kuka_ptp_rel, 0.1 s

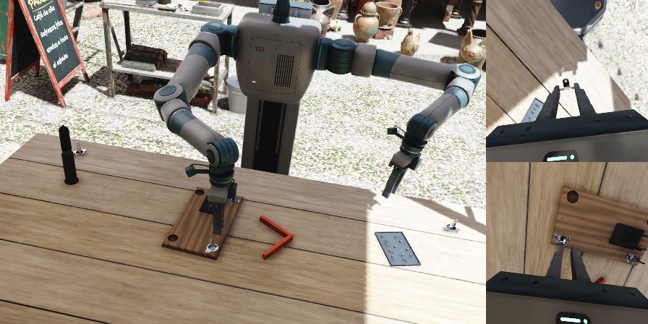R joints 78 9 -75 57 -107 93 133, 751 -48 80, 0 0 -100, -100 -5 0, 19. L joints 86 87 -97 121 90 -76 90, 419 473 84, 0 -13 -99, -84 54 -7, 36. Torso joints 655. Base. Camera 1759 149 982, -83 -12 -54, -19 98 8

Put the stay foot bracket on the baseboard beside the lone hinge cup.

R: PTP_REL {A1 -0.39, A2 1.47, A3 0.68, A4 3.70, A5 0.92, A6 -0.01, A7 -1.74}
R: GRIP(15.8)
L: PTP_REL {A1 -0.17, A2 -1.43, A3 0.03, A4 0.23, A5 2.11, A6 2.04, A7 2.81}
L: GRIP(26.5)
